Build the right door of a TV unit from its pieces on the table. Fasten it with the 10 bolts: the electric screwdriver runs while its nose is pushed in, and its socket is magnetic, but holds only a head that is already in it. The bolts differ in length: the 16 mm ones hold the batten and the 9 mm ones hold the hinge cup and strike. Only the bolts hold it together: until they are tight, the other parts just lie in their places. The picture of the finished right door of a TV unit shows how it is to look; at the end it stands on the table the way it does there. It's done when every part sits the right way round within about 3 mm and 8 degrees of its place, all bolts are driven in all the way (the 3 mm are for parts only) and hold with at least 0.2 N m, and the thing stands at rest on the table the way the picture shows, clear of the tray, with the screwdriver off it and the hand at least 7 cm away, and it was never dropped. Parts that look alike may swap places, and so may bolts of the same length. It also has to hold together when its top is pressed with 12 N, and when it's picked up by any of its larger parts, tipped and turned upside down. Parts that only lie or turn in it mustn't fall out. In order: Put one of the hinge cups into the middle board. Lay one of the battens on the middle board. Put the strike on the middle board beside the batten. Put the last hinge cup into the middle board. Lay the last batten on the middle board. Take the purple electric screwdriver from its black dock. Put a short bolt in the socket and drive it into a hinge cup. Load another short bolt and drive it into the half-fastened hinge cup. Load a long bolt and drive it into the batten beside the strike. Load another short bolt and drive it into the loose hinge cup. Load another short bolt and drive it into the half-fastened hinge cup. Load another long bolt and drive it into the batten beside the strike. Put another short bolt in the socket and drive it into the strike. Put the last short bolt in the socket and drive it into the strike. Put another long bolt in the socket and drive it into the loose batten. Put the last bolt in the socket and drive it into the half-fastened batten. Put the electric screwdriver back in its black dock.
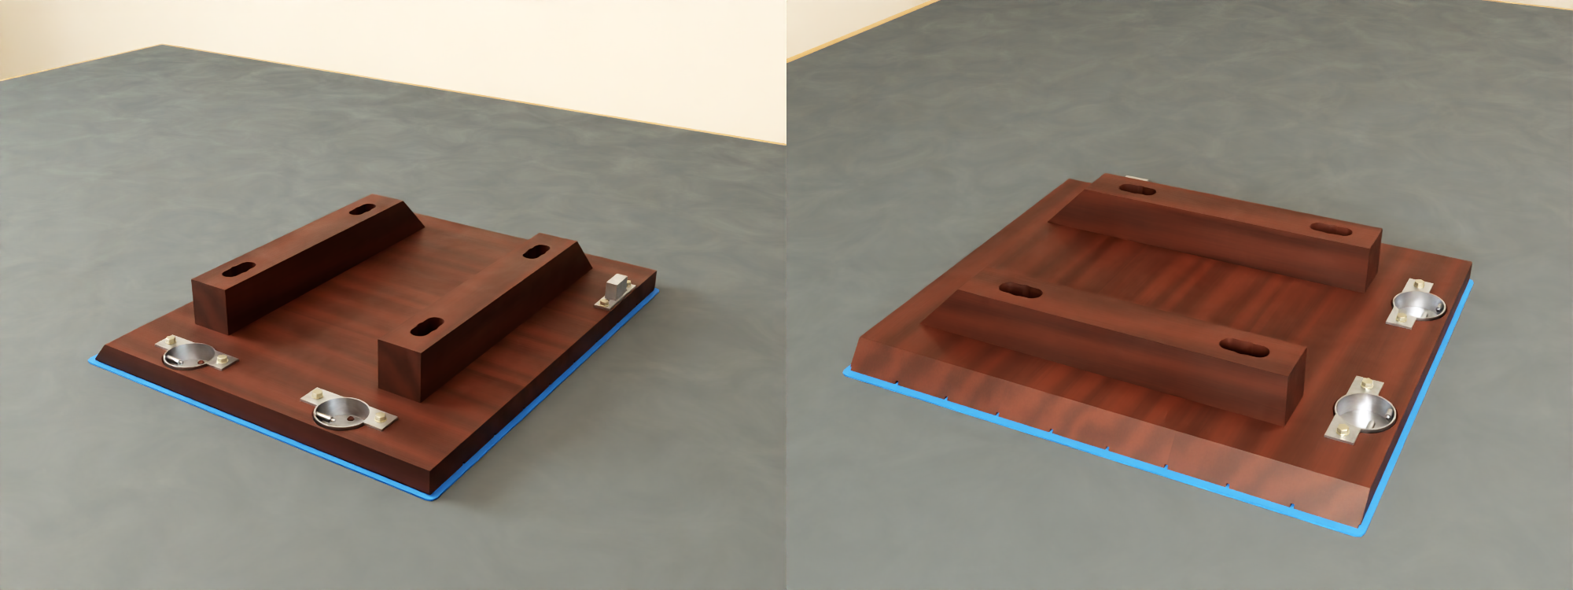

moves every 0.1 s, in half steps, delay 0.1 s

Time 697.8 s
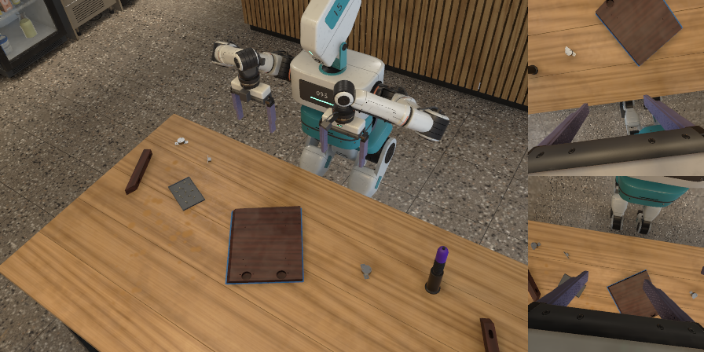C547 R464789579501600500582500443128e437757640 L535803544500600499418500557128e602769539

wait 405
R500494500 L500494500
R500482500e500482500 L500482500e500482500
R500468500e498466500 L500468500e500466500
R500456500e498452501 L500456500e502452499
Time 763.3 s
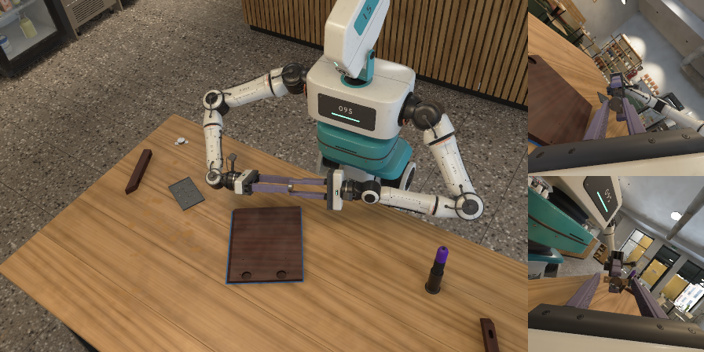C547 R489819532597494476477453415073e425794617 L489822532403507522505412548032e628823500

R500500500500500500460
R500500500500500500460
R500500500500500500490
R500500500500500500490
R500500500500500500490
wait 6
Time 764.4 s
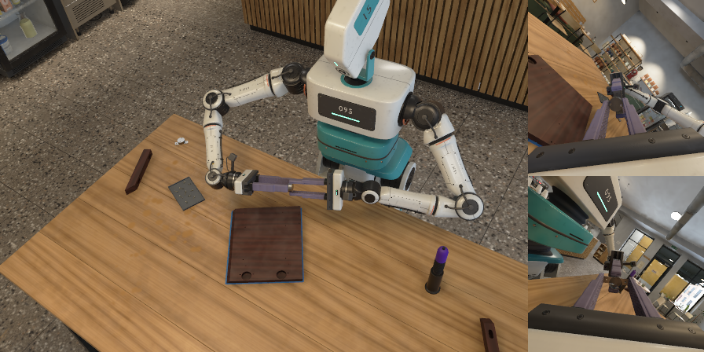C547 R489819532597494476477453415057e425794617 L489822532403507522505412548032e628823500

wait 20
L500500500500500500515
hold
hold
hold
hold
L513500497
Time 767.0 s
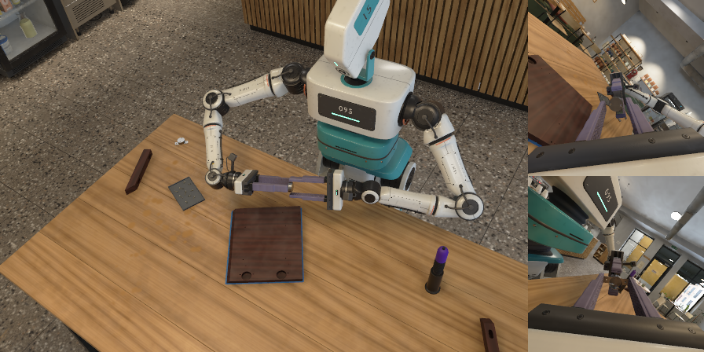C547 R489819532597494476477453415057e425794617 L489822532403507522505412548047e628823500

L535500492
L560498484
L578494476502498499500
R498496489495500511500 L570482459513494489500
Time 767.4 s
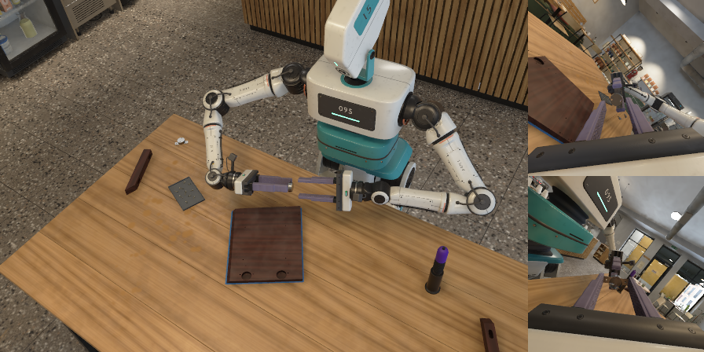C547 R489819532597494476477453415057e425794617 L499822529403507522504412547047e636817499

R496490472488498526500 L542464438528490478500
R495484453482496541500 L521454421538488470500e521396466
R496482441478496550500e491450459 L513454413543484467500e511404472
R497484437476492556500 L514454409545480466500
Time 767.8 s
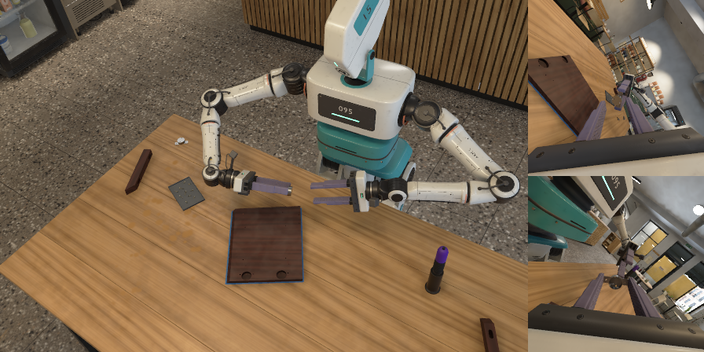C547 R488817525597514478491440421057e424790613 L508814515403520517485405527047e647797495

R492492438476490558500 L518456410545476466500
R488502438476486556500 L520460410545474468500
R486508439479484554500 L520464410544472470500
R487516441481480555500 L520466410544468472500
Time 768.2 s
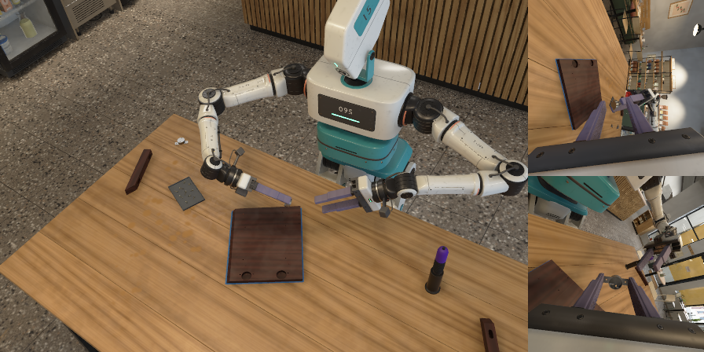C547 R486816510583553482531430436057e426777596 L512804493409542509458411483047e648782492

R487524441482476555500 L522466411542466473500e484468488
R487534441485474554500 L527470414540464473500
R488542439485472552500 L531474415539462474500
R486552439489470553500 L534480418537458474500
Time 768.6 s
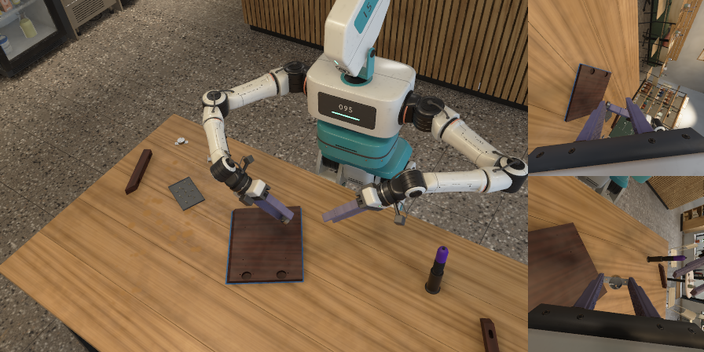C547 R484822498561578487565441452057e431769583 L517797476417556502451429449047e646777490

R484556439491468553500 L535482422537456476500
R483562442496466552500 L539488425534454477500
R482568446500464551500 L541492424532454479500
R482574448503464548500 L544494422532452479500
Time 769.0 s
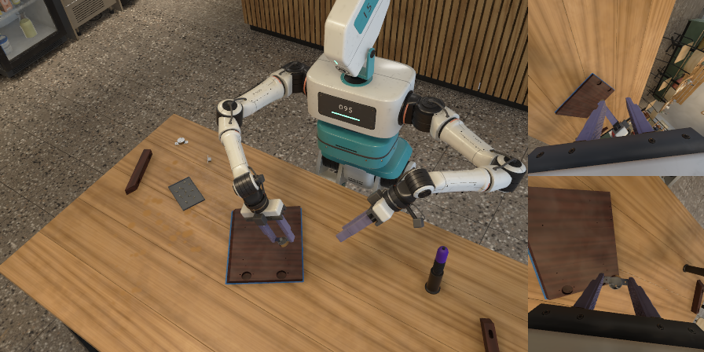C547 R481834485529595495592470475057e445765564 L526794458429570494464456418047e641772487

R481584450504468542500 L550494422529450480500e480472491
R487582462503476532500 L555498425527448482500
R493570478500486518500 L560504430525446483500
R496560491500494508500 L566512430523446483500
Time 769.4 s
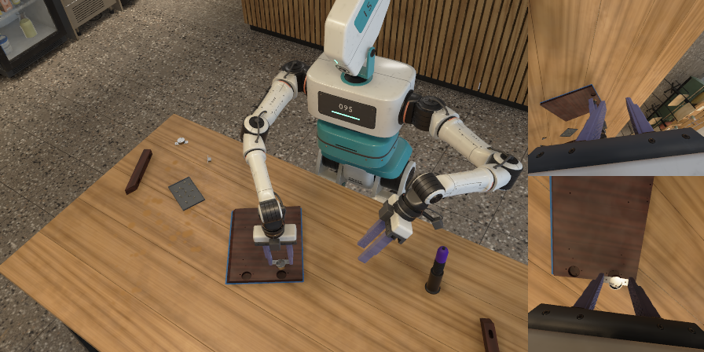C547 R478851475503600500600497496057e465770549 L537793441444582487495481402047e637767485

R496552499 L568518430520444484500
R498538501 L572526433518444486500
L577528436515444487500
R500502500 L580532441515444489500
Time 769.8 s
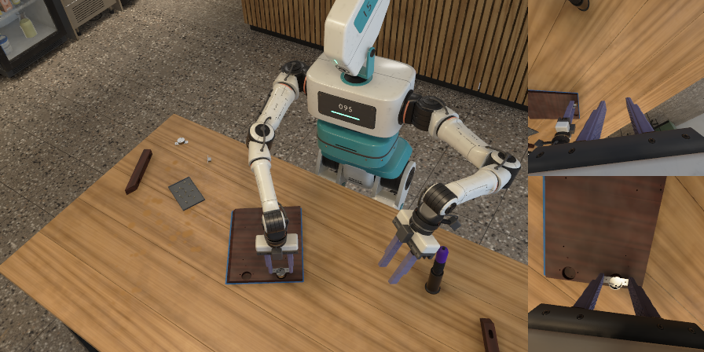C547 R477861475500600501600500498057e469777547 L553798426460590480535495407047e635765484

L580538443512446493500
L582546444508448492500
L583546446506452493503
L583548454505456495500
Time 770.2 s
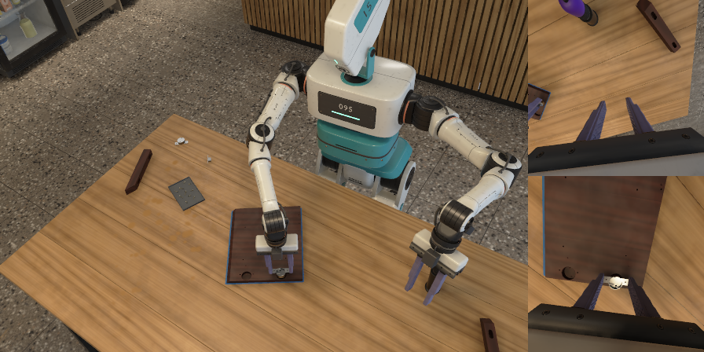C547 R477861475501600501600499497057e469777547 L571807413475594475570500428047e636766485

L586552459503458495500
L587556463501462496500
L584558469500466498496
L583560473500468498500
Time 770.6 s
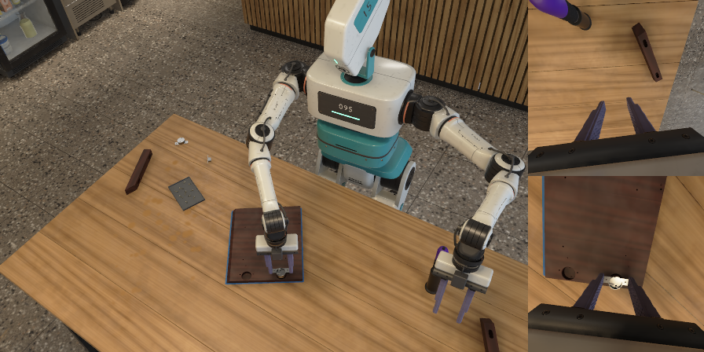C547 R477861475501600501600499497057e469777547 L591819405485595472588500453050e640769487

L578562476500470498500
L574564477500472500506
L574562477500474500500
L575560479500478500500
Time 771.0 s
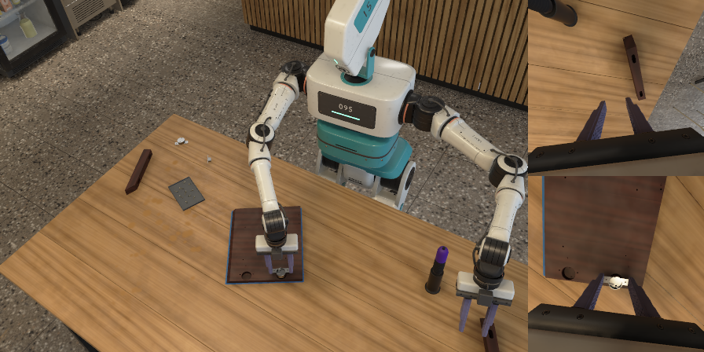C547 R477861475501600501600499497057e469777547 L608832399492595470597500474046e644773489

L572560484500484500500
L564564489498488500500
L551568492498490501500
L534564496
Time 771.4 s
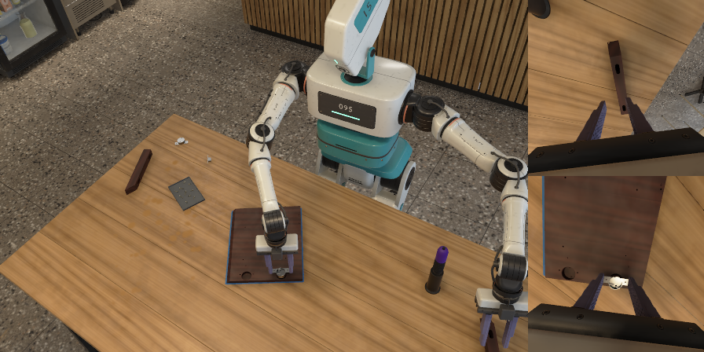C547 R477861475501600501600499497057e469777547 L623847396496595469599500486046e645777490

L513554497500496500500e497510497
Re498500500 L500536498
L499512498498500500500
hold
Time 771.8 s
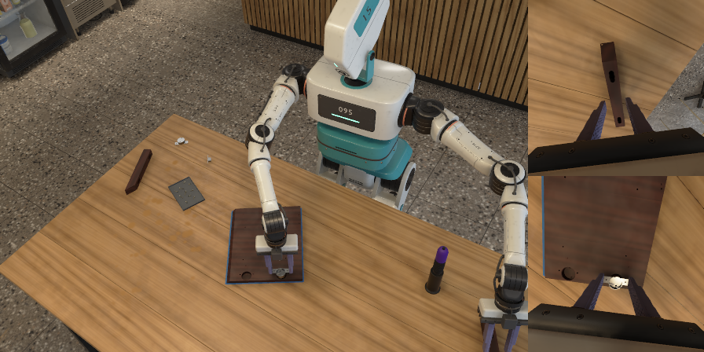C547 R477861475500600501600500497057e468778547 L626857395496595469599500488046e645780490

hold
hold
hold
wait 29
R500504500
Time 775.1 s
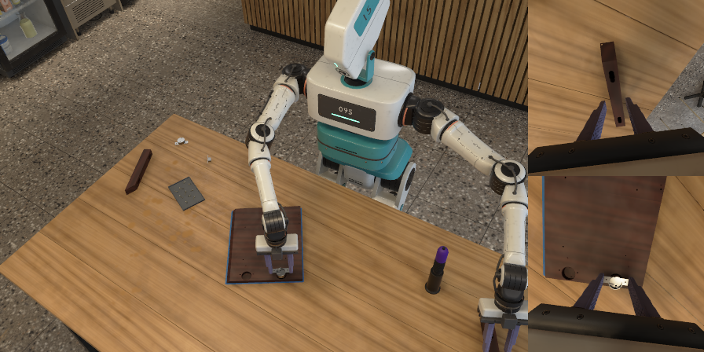C547 R477861475501600501600499497057e469777547 L626857396496595469599500488046e645780490

R500506500
R502508500
R502506499
R500504500
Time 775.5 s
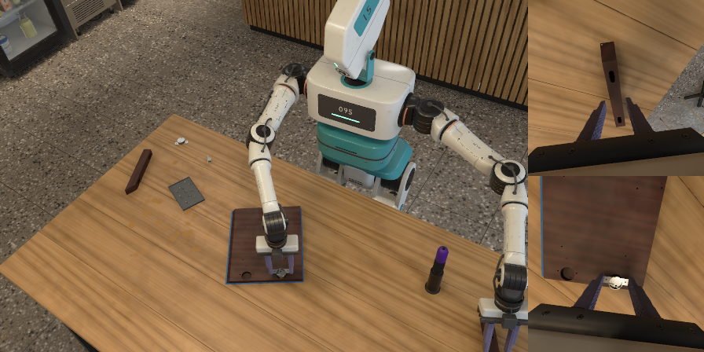C547 R477862475501600501600499497057e469778547 L626857396496595469599500488046e645780490

R498504500
R500504500
L500500500
R500504502
hold
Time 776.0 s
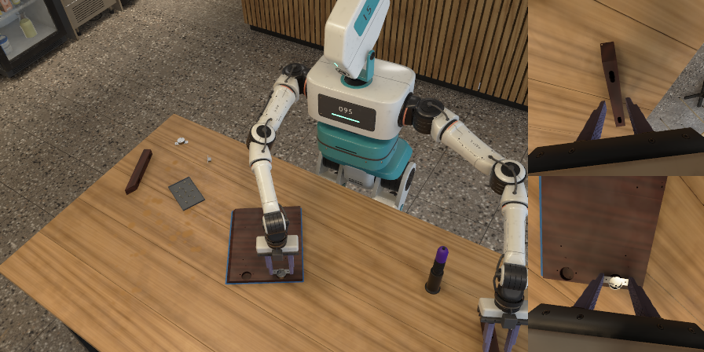C547 R477862475501600500600499497057e469778547 L626857396496595469599500488046e645780490

hold
hold
R499504504 L500500500
hold
R498504501
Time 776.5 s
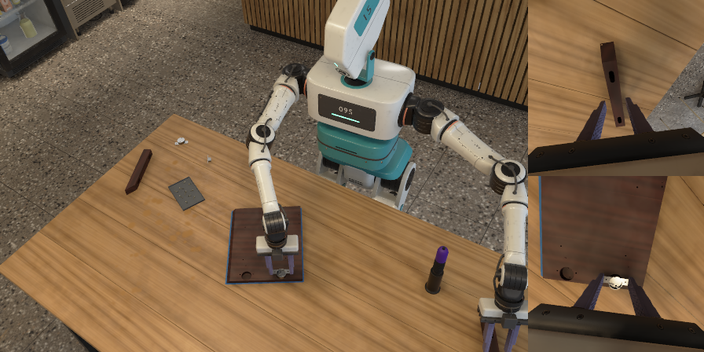C547 R477862475501600500600499497057e468778547 L626857396496595469599500488046e645780490

hold
R498504500
hold
R500502500
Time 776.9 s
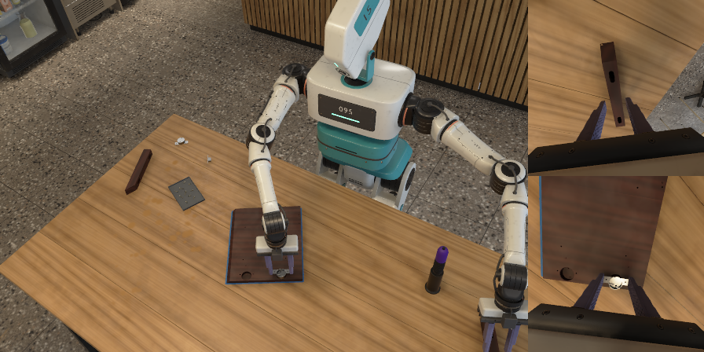C547 R477862475501600500600499497057e469778547 L626857396496595469599500488046e645780490

hold
R502504500
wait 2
R500504500
hold
R500504502
hold
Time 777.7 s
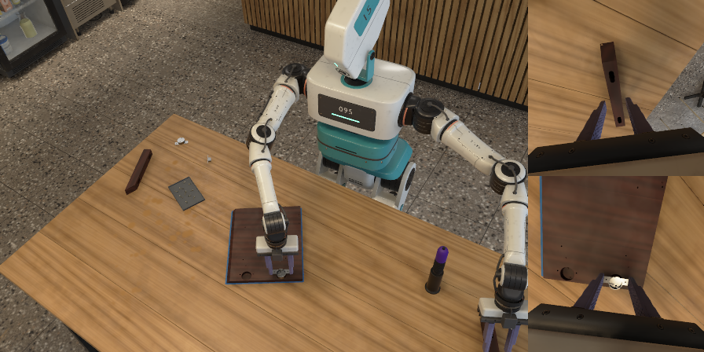C547 R477862475501600500600499497057e469778547 L626857396496595469599500488046e645780490

hold
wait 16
R502502500
hold
R501502502
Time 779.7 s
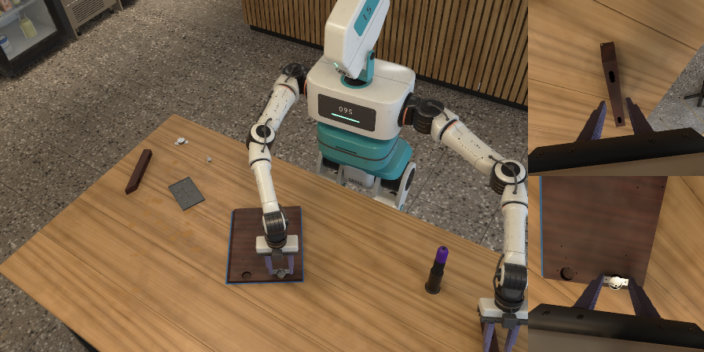C547 R477862475500600500600500497057e469778547 L626857396496595469599500488046e645780490

hold
R501502504
hold
R500502502
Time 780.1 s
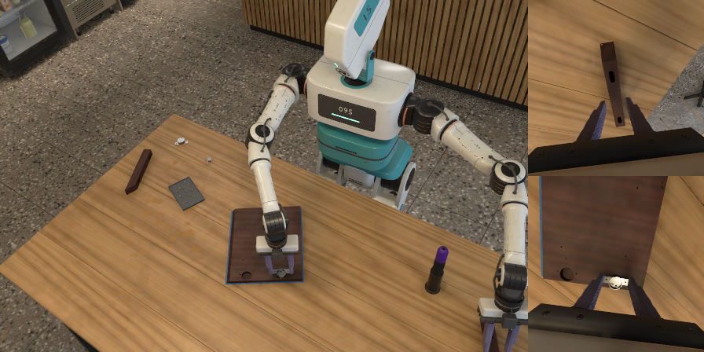C547 R477862475500600500600500497057e468778547 L626857396496595469599500488046e645780490

hold
R500502500
hold
R500500498
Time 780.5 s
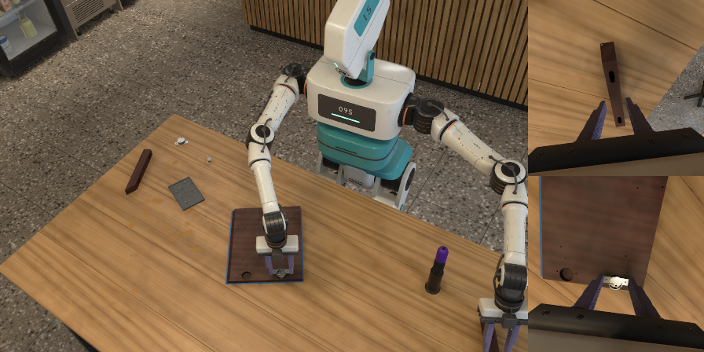C547 R477862475501600501600499497057e469778547 L626857396496595469599500488046e645780490

hold
hold
hold
R502498500
hold
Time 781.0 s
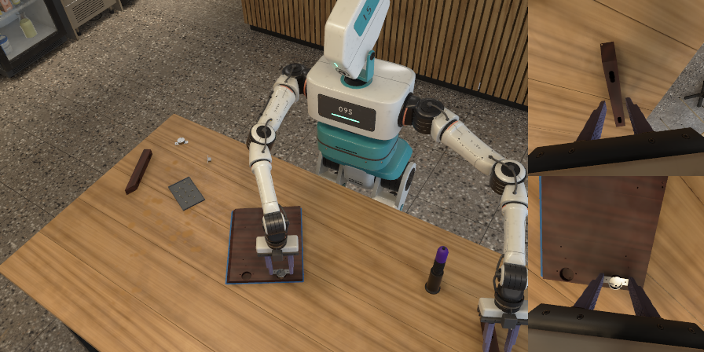C547 R477862475500600501600500497057e469778547 L626857396496595469599500488046e645780490

R500498502
hold
hold
R500500500
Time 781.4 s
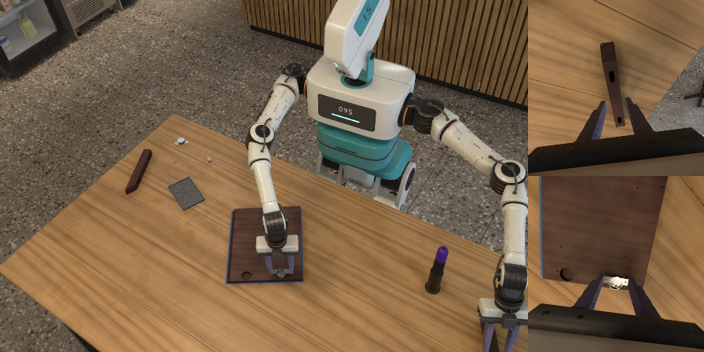C547 R477862475501600500600499497057e468778547 L626857396496595469599500488046e645780490

R502502500
hold
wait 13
R500504500
R500506500
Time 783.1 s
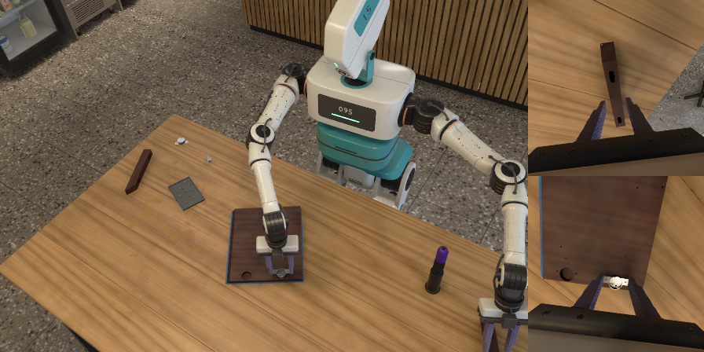C547 R477862475500600500600500497057e469778547 L626857396496595469599500488046e645780490

R500508500
R500512500
R500514502
R500516502
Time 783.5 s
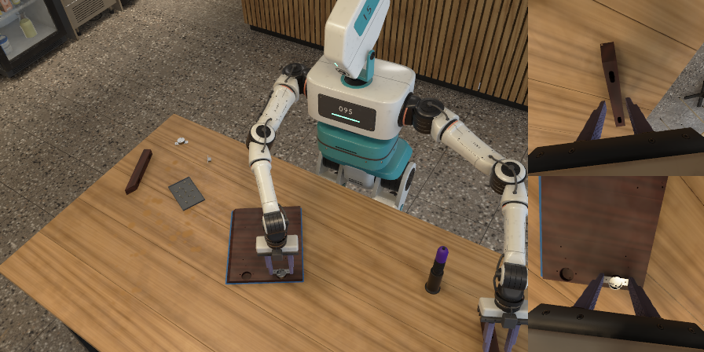C547 R477862475501600500600499497057e469778547 L626856396496595468599500488046e645780490

R500508502
hold
hold
hold
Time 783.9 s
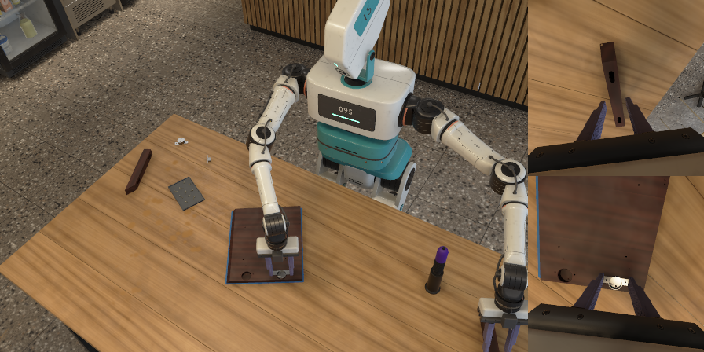C547 R477864475500600500600500497057e469779547 L626857396496595469599500488046e645780490

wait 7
R500502500500500500514
R500502500500500500510
hold
hold
hold
hold
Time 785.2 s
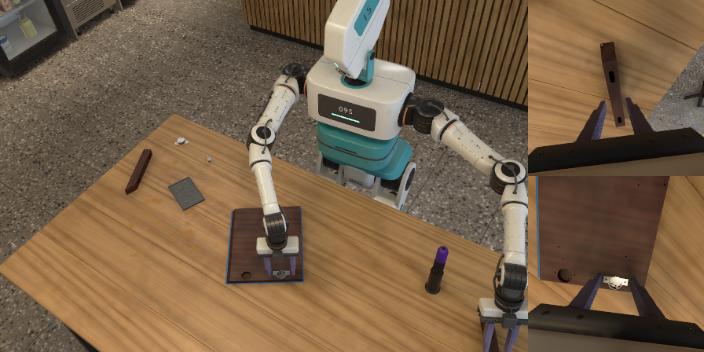C547 R477864475500600500600500498067e469779547 L626857396496595469599500488046e645780490

hold
R499494498
R499486494
R498486493
R499494498
hold
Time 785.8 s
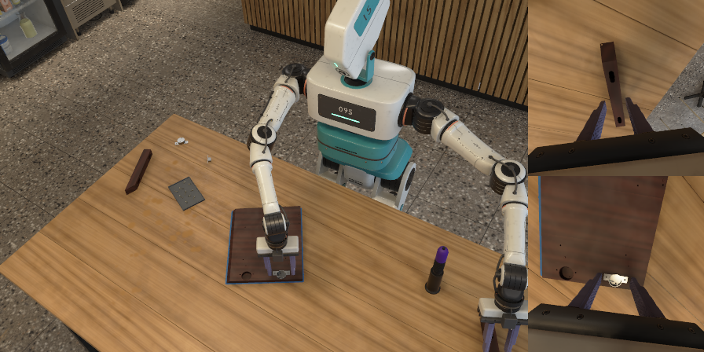C547 R477862474500600500600500497067e470779547 L626857396496595469599500488046e645780490

R500498498500500500460
R500498500500500500460
R500500500500500500460
R498500500500500500460
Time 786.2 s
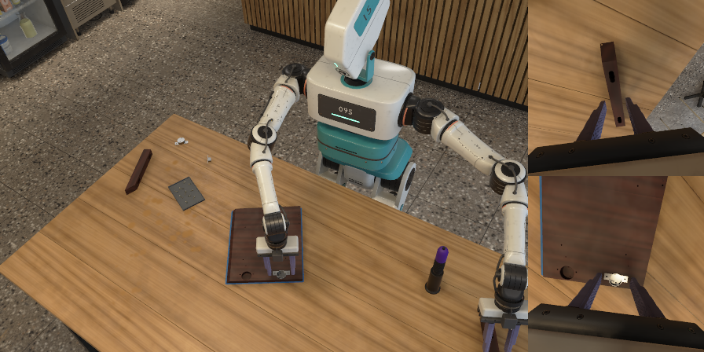C547 R477862474500600500600500497052e470778546 L626857396496595469599500488046e645780490

R500502500500500500481
hold
R500500500
hold
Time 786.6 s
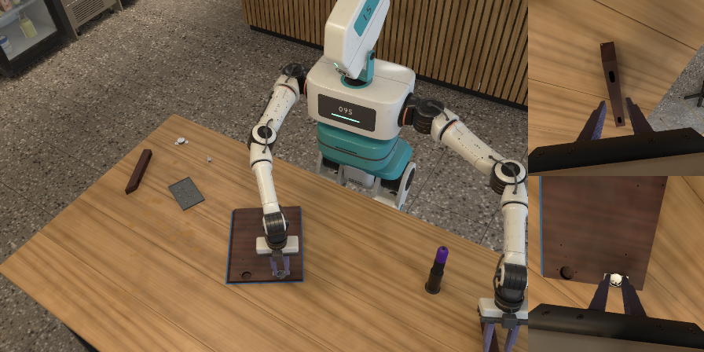C547 R477862474500600500600500497027e470779546 L626857396496595469599500488046e645780490

R500500500
R500506500
R499510498
R500510498
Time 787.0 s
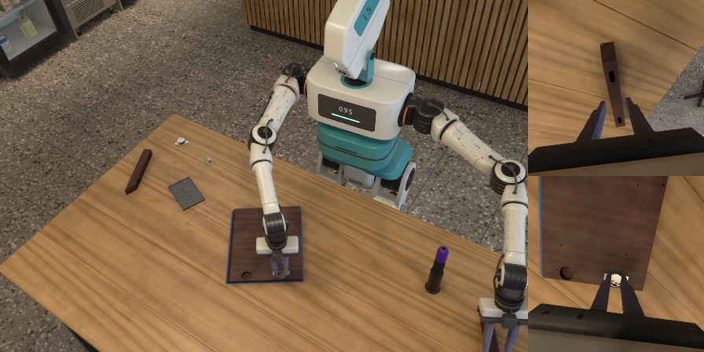C547 R477863474500600500600500497022e470779546 L626857396496595469599500488046e645780490

R500506500
R500504500
R500504500
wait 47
R500494500 L500508500
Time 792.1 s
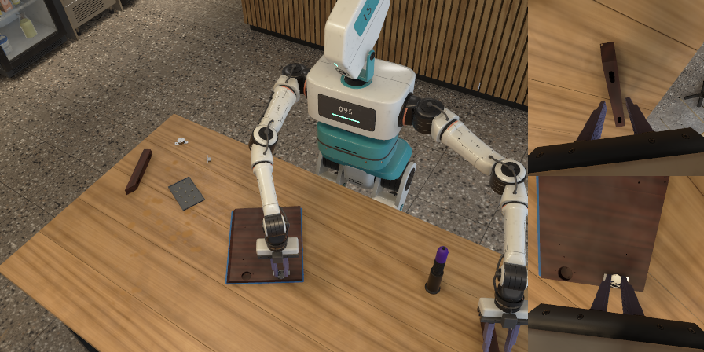C547 R477864474500600500600500497022e471780546 L626857396496595469599500488046e645780490

R500476500 L500520502
R498452500 L500528502
R499434498 L502530500
R500432498 L500532500
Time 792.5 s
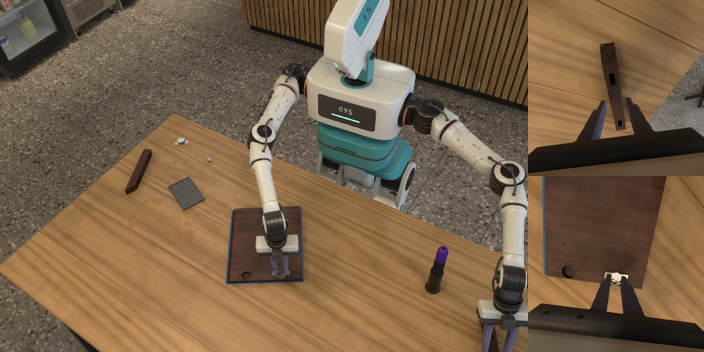C547 R477857474500600500600500498022e469774547 L626861396496595469599500488046e645782490

R500444500 L498532500
R500464500 L498524500
R500484500 L498510500
hold
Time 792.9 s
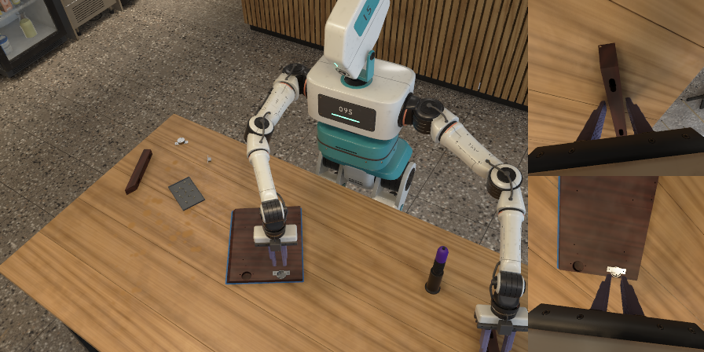C547 R477846474500600500600500497022e468770547 L626867396496595469599500488046e643784489

hold
L500500500502500499460
L500500500502500499460
L500500500500500500460
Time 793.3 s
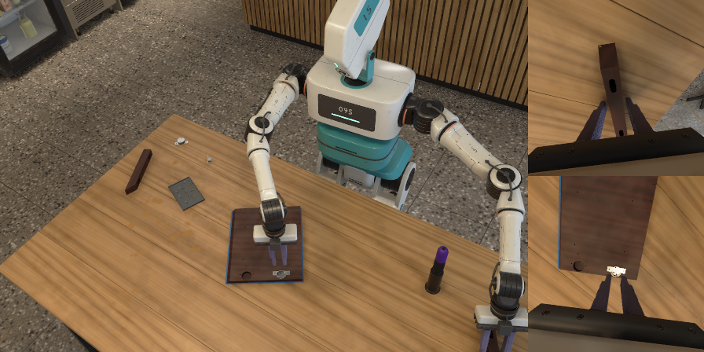C547 R477846474500600500600500497022e469770547 L626867396496595469599500488046e643784489

hold
L500500500500500500471
hold
hold
hold
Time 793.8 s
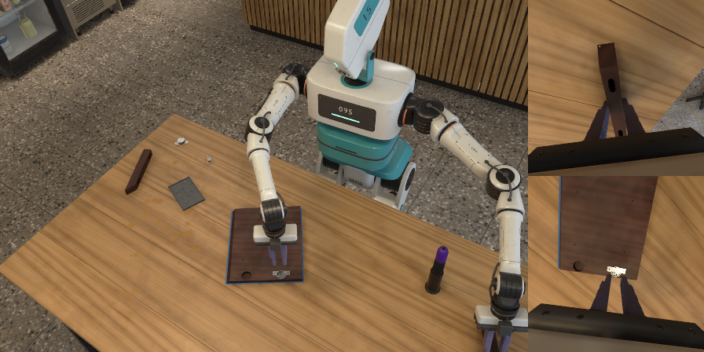C547 R477846474500600500600500497022e469770547 L626867396497595469599500488029e643784489

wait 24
R497496503 L500494502
R490482516 L500474502
R482462533 L493452504
R475442545 L472442514
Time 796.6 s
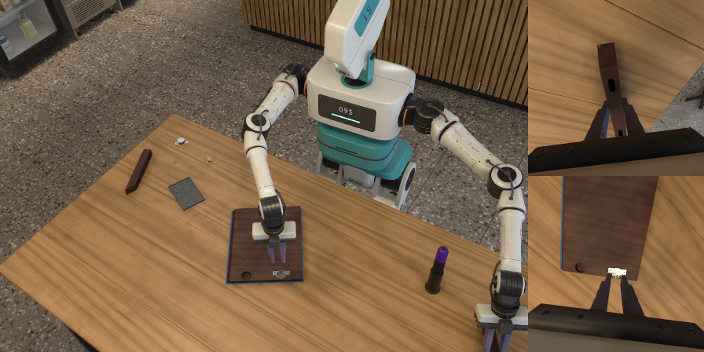C547 R475842477500600500600500497022e463766550 L626862396497595469599500488029e644782490

R469430552 L447448522
R466424556 L424468527
R464422557 L409484529500498500500
R463422559e458450554 L404490532
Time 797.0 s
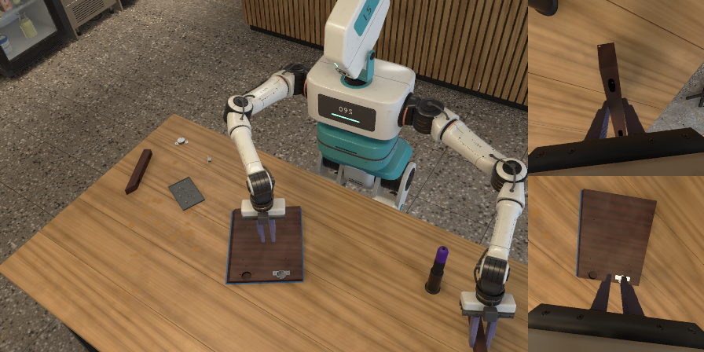C547 R469828487500600499600500497022e453758559 L613854401497595469599499488029e646779491

R463422559 L407490535501498502500
R465424559 L410492540
R467426558 L410494542
R465424557 L410494542500498500500
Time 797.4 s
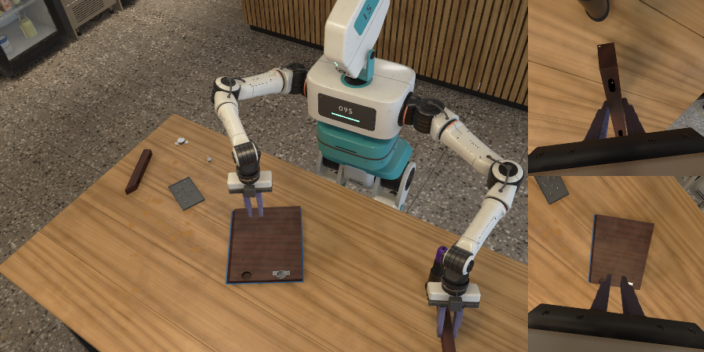C547 R460811500500600499600500498022e444748572 L592852409497595469599500490029e643778488

R466430556 L410494542
R475446545 L411494544e463494483
R482466531 L414496547
R492484515 L419498552
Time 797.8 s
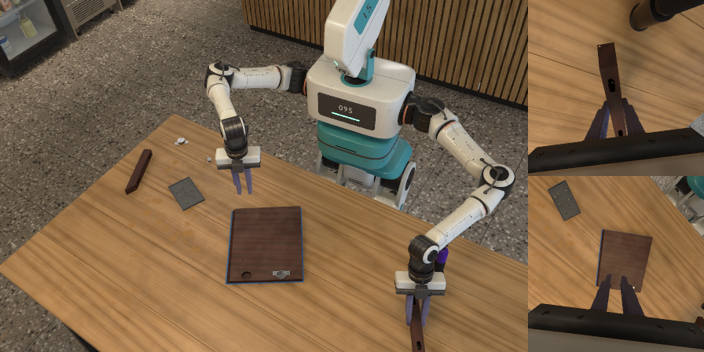C547 R454797511500600500600500498022e439742583 L572851418497595469600500491029e635778485

L420500557500498500500
L420496559
L419496561502498500500e450496484
Re506500499 L423494562
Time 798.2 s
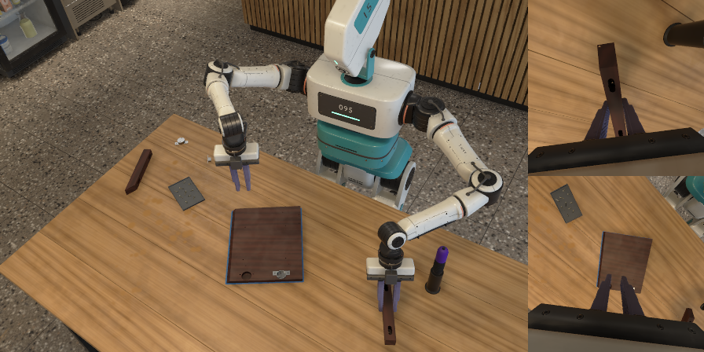C547 R453796512500600500600500498022e438741584 L554851430497595469600500492029e627779481

L426492560
L421492563
L422498566500498500500
L425496564
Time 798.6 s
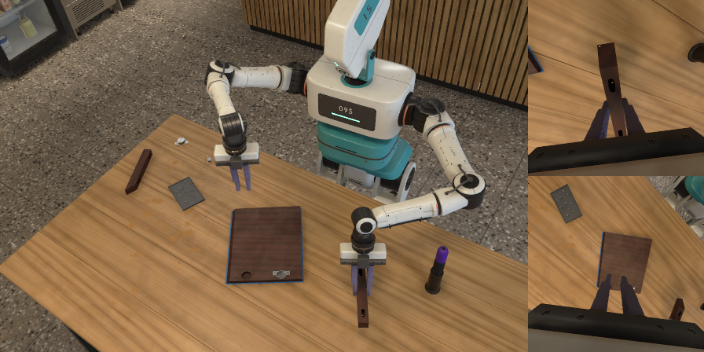C547 R453796512500600500600500498022e439741584 L537849444498595469600500493029e614777478

L426496567
L430498569500498500500
L433500572
L432500576
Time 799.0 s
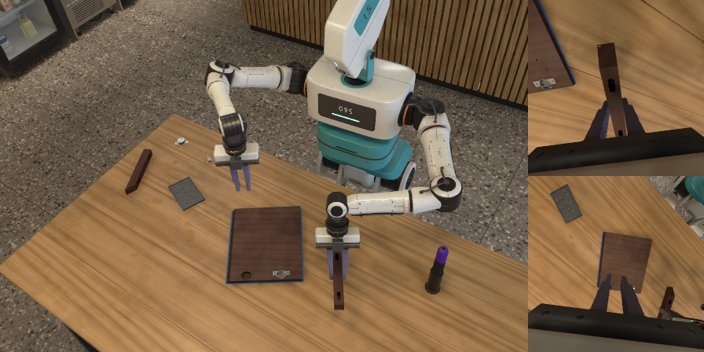C547 R453796512500600500600500498022e439741584 L520849459498595469600500495029e599778478

L433498581
L436496579502498500500
L438496578
L438500578
